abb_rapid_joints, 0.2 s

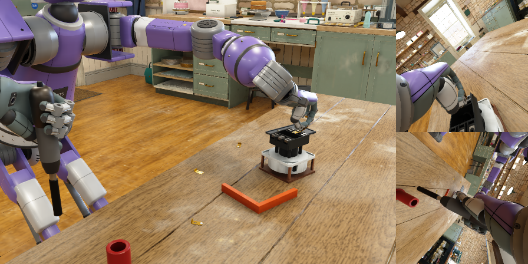R joints 76 59 -7 78 117 -89 -138, 573 -350 1047, 84 40 -38, -48 86 -15, 0, tips 65 96 79, 21 36 81, 5 32 72, -11 30 67. L joints 121 19 -106 50 50 -100 109, 677 303 886, -1 31 -95, -21 -93 -30, 0, tips 18 -41 105, 19 -53 107, 7 -45 62, -10 -43 56. Torso joints 348. Base. Camera 1017 -684 1254, -54 77 -36, 82 57 0
T_ROB_R: MoveAbsJ [76.0,58.7,-7.0,78.4,116.9,-88.7,-137.8], vmax, fine, tool0;
T_ROB_R: g_MoveTo 0.0;
T_ROB_R: Set_thumb [64.6,96.3,78.8];
T_ROB_R: Set_index [21.1,36.4,80.6];
T_ROB_R: Set_middle [4.9,32.0,72.5];
T_ROB_R: Set_ring [-11.0,30.0,66.6];
T_ROB_L: MoveAbsJ [121.4,18.9,-106.0,50.5,49.7,-100.1,108.7], vmax, fine, tool0;
T_ROB_L: g_MoveTo 0.0;
T_ROB_L: Set_thumb [17.7,-40.7,105.3];
T_ROB_L: Set_index [19.0,-53.2,107.1];
T_ROB_L: Set_middle [6.8,-44.8,62.4];
T_ROB_L: Set_ring [-10.1,-43.1,55.8];
Set_torso [348.0];
Set_base [0.0,0.0,0.0];

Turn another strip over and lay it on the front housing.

T_ROB_R: MoveAbsJ [76.2,58.8,-7.1,78.4,116.8,-88.9,-137.5], vmax, fine, tool0;
T_ROB_R: Set_thumb [64.1,95.5,80.6];
T_ROB_R: Set_index [21.1,36.2,79.3];
T_ROB_R: Set_middle [4.8,32.9,69.3];
T_ROB_R: Set_ring [-11.1,31.1,63.2];
T_ROB_L: MoveAbsJ [120.6,18.8,-106.1,50.1,49.0,-99.3,109.0], vmax, fine, tool0;
T_ROB_L: g_MoveTo 0.4;
T_ROB_L: Set_thumb [18.6,-44.6,103.3];
T_ROB_L: Set_index [19.5,-49.4,104.9];
T_ROB_L: Set_middle [6.8,-44.9,62.4];
T_ROB_L: Set_ring [-10.0,-43.0,56.0];
Set_base [0.1,0.1,0.0];
